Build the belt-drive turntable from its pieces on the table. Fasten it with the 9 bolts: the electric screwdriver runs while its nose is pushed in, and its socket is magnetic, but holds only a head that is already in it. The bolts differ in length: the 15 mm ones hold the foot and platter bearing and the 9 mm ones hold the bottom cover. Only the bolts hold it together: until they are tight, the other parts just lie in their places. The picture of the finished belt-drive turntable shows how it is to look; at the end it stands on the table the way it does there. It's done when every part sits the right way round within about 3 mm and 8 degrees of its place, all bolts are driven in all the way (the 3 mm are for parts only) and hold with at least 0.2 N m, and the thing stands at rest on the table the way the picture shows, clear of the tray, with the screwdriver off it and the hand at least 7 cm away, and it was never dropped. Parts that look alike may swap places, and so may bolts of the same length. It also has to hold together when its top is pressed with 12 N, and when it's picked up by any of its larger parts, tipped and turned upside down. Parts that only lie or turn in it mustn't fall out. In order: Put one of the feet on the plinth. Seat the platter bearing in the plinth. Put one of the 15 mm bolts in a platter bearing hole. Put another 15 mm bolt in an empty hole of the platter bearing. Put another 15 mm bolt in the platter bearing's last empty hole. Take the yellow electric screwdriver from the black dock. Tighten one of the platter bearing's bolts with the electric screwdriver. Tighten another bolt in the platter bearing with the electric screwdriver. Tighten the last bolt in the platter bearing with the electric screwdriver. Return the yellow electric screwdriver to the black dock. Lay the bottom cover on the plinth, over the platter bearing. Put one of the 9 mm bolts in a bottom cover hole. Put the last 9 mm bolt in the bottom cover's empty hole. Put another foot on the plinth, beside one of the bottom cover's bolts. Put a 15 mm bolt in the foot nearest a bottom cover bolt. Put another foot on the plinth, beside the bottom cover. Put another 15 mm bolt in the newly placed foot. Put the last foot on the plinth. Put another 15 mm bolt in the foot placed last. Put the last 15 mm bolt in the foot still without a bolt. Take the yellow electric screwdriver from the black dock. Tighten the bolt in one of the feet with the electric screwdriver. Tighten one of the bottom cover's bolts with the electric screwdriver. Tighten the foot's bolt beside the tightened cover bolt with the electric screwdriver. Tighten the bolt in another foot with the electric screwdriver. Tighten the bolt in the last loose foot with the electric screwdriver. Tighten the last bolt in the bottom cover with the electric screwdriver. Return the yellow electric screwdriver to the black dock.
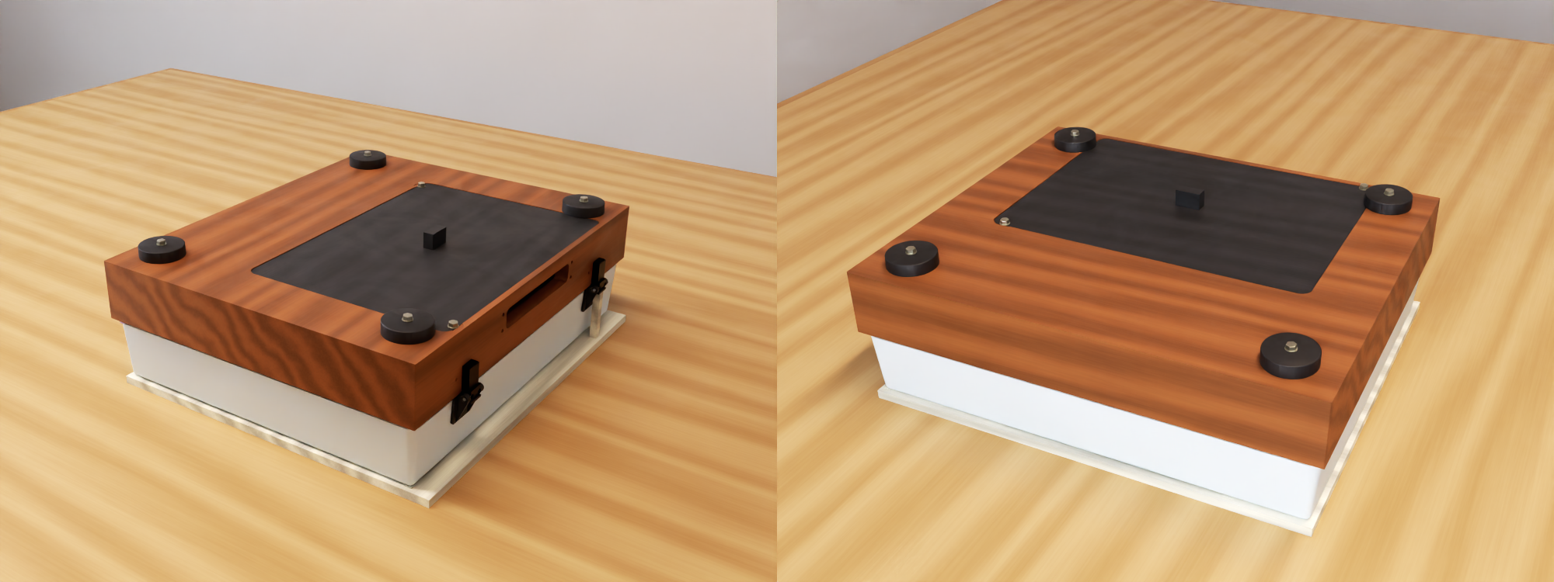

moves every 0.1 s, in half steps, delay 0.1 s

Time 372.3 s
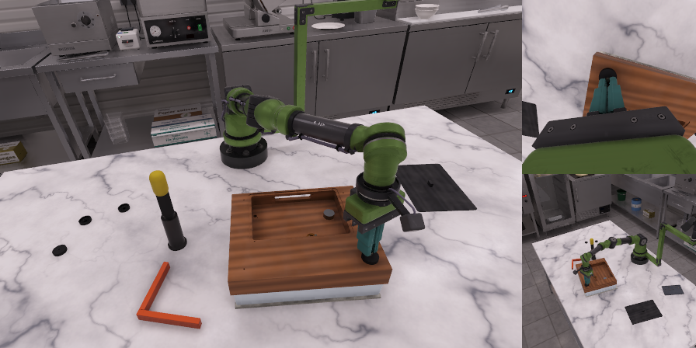C536 R545619348502600496412500452006e498572411

hold
hold
hold
hold
hold
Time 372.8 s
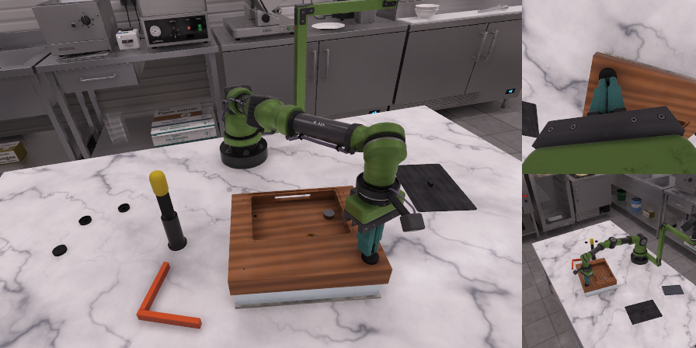C536 R545619348502600496412500452006e498572411

hold
hold
hold
hold
hold
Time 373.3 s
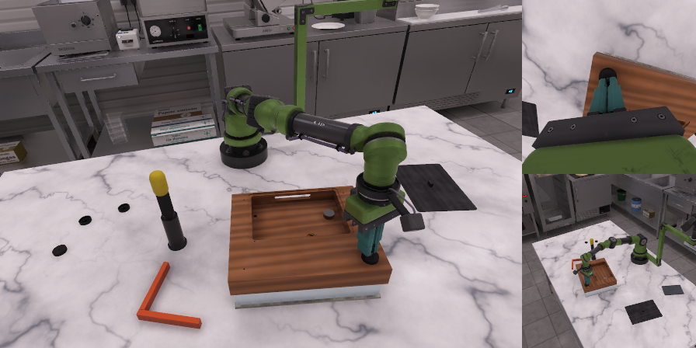C536 R545619348502600496412500452006e498572411

hold
hold
hold
hold
hold
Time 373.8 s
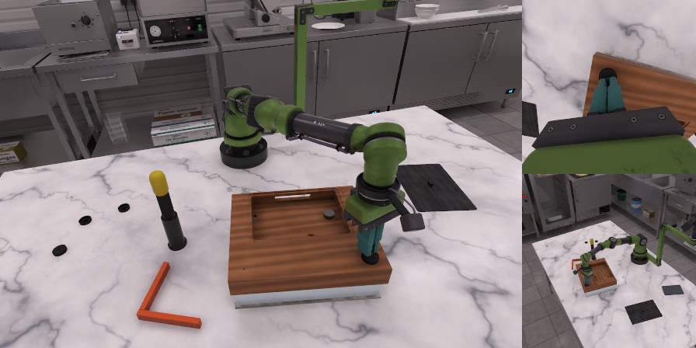C536 R545619348502600496412500452006e498572411

hold
hold
hold
hold
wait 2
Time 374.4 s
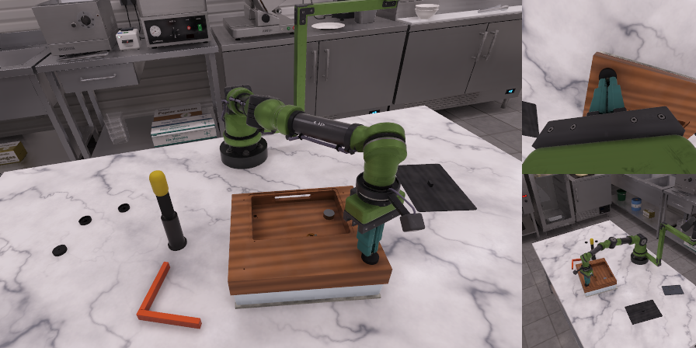C536 R545619348502600496412500452006e498572411

hold
hold
hold
hold
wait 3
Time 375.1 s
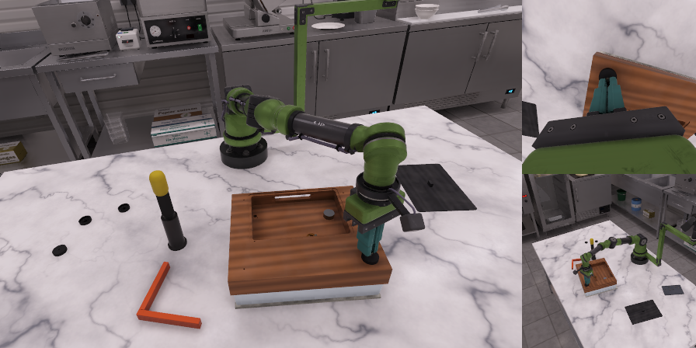C536 R545619348502600496412500452006e498572411

hold
hold
R500498500
R500488500
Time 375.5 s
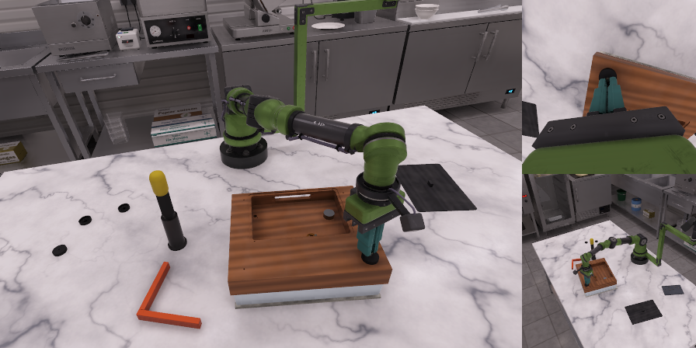C536 R545619348502600496412500452006e498572411

R499480502500502500500
R495480506500506500500
R487486515500514500500
R478486526500526500500
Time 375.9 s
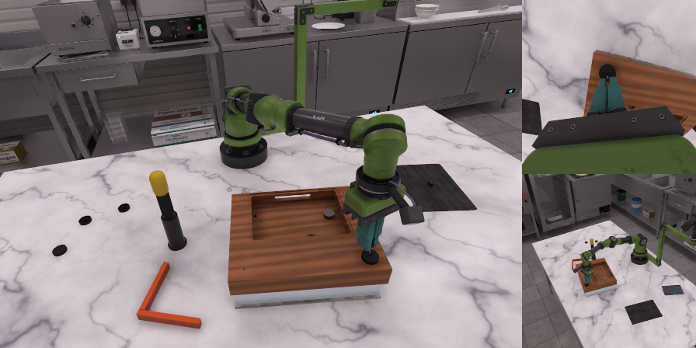C536 R545615349502600495411500455006e498571412

R467486538500540500500
R459486547502554501500e423454508
R451488551504562501500
R447490553503566500500
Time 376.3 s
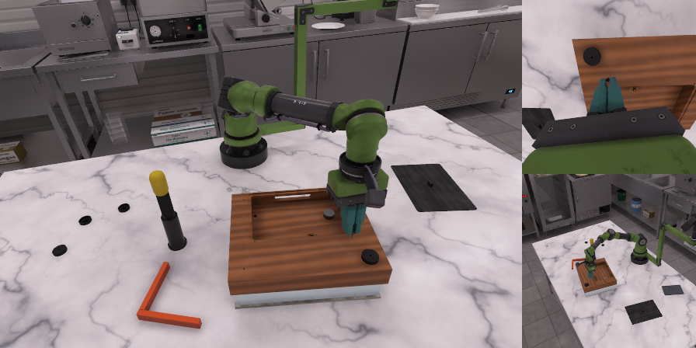C536 R537612357500600495401499485006e483562412

R443496555503566500500
R442504552503562500500
R449512547503554500500e449464530
R464526533503540500500
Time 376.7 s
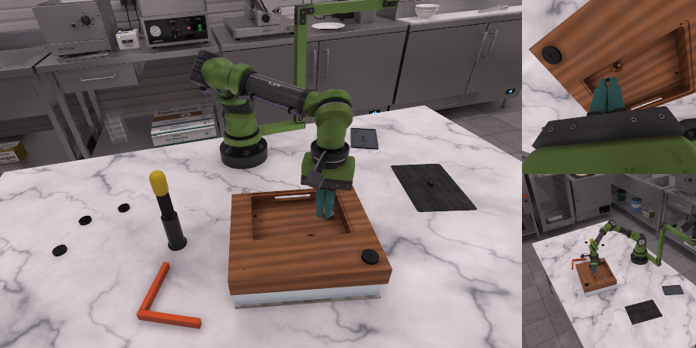C536 R526612368499600497405500531006e469550419

R480538517503524500500
R494548505
R500548500
R500538500500500500500
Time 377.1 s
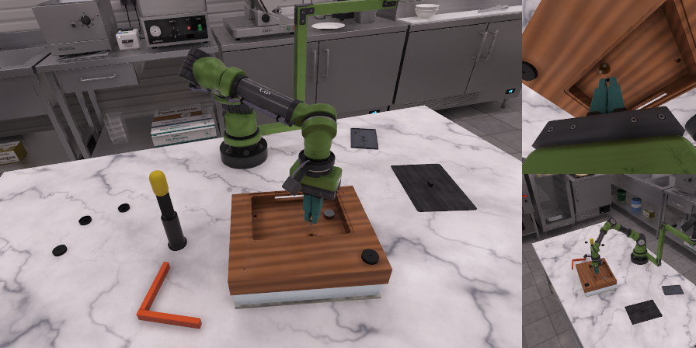C536 R522621371498600498411499545006e463549420

R500524500
hold
hold
hold
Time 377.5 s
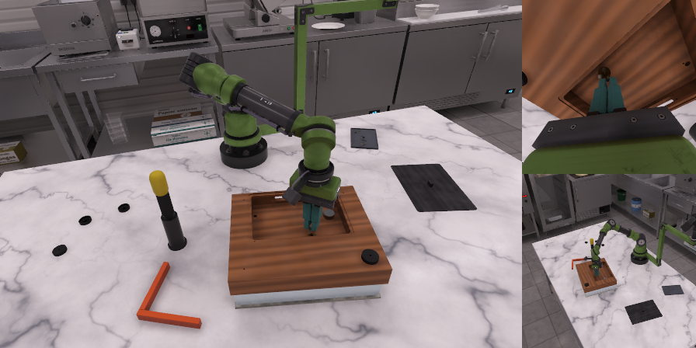C536 R522625371499600498411499546006e463551419

hold
R500500500
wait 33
R500502500500500503500
R500502500499500504500
R500504500498500506500
R498504499498500506500
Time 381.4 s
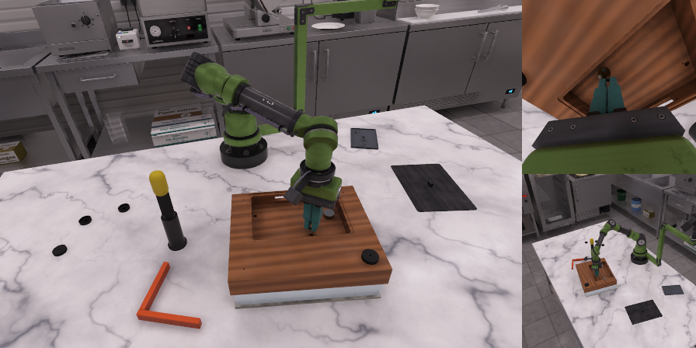C536 R522625371497600498411498545006e464551419

R498504499499500504500
R500504500
R499506502
R500508500
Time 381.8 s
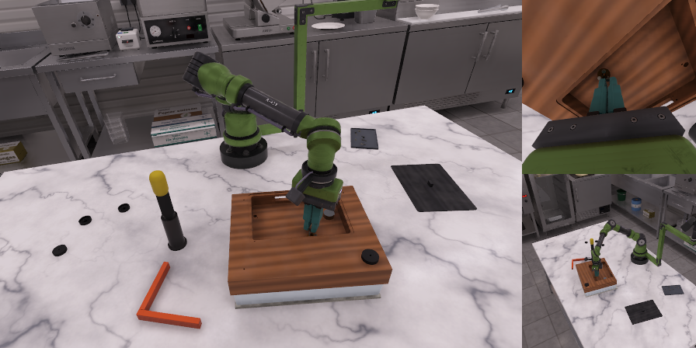C536 R522626371494600497411496545006e465551419

hold
hold
hold
hold
